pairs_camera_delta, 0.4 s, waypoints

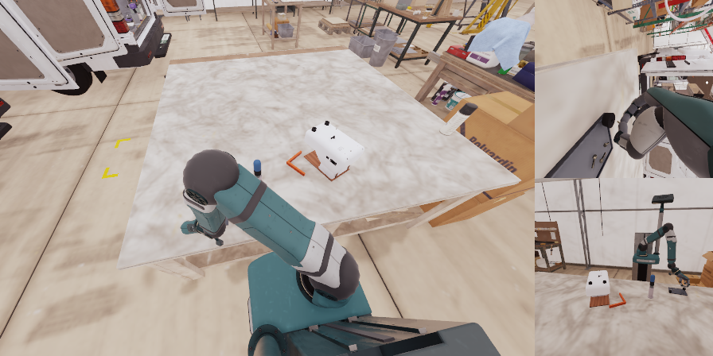R -324 198 805, -18 -6 98, -96 23 -16, 0, tips 18 41 106, 20 53 107, 7 45 64. Base. Camera 801, 0 -59 -80

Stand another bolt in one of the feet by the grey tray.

position x=-2 y=+2 z=+0 rotation rx=+14.0 ry=-7.3 rz=-5.2 thumb thumb_x=+0 thumb_y=+3 thumb_z=-2 index index_x=+0 index_y=-3 index_z=-1 middle middle_x=+0 middle_y=+0 middle_z=-1 | base forward=+0 left=+0 turn_left=+0.0
